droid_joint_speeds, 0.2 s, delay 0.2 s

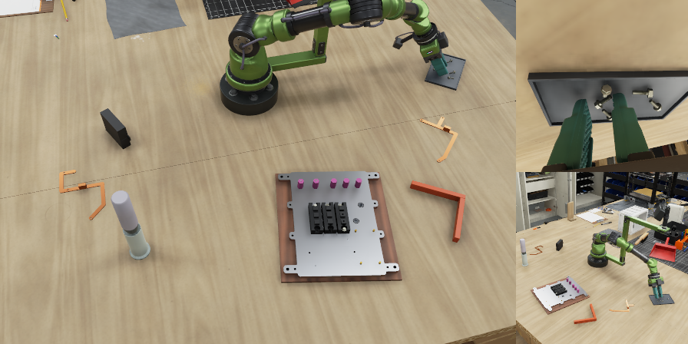R joints -56 61 53 90 -112 55 72, 48 592 23, 24 52 -82, -91 41 0, 23. Camera 1047 -240 1033, -59 15 -79, 24 97 0

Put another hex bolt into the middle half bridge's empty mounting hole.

[0.02, -0.11, 0.12, -0.15, 0.66, 0.50, -0.38, 0.75]
